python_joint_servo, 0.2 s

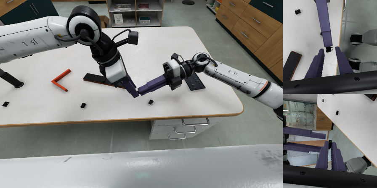R joints 53 45 -66 94 -46 63 13, 404 -19 157, -25 91 -33, 0 -34 -94, 9. L joints 88 33 -84 112 -85 76 4, 396 14 175, 0 -34 -94, -97 -24 9, 33. Torso joints 330. Base. Camera 141 -4 527, 56 -3 -83, -5 -100 0
right.servo_j([0.931, 0.787, -1.157, 1.637, -0.802, 1.097, 0.231])
right.gripper.move(0.009)
left.servo_j([1.538, 0.571, -1.459, 1.957, -1.491, 1.324, 0.069])
left.gripper.move(0.033)
torso.move(0.330)
base.move(0.000, 0.000, 0.000)

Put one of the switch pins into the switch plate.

right.gripper.move(0.000)
left.servo_j([1.521, 0.572, -1.468, 1.963, -1.519, 1.302, 0.071])
